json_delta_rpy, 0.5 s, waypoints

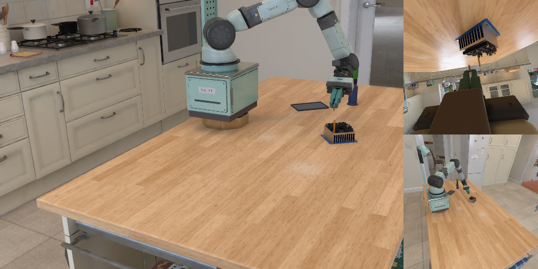R 439 71 117, 6 -86 -51, 100 7 0, 6. Camera 955 -1665 642, -51 79 -34, 85 53 -4

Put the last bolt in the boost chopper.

{"arm": {"position": {"x": 10.7, "y": -51.3, "z": -13.4}, "rotation": {"roll": -9.5, "pitch": -0.8, "yaw": 19.4}, "grip": 0.00}}
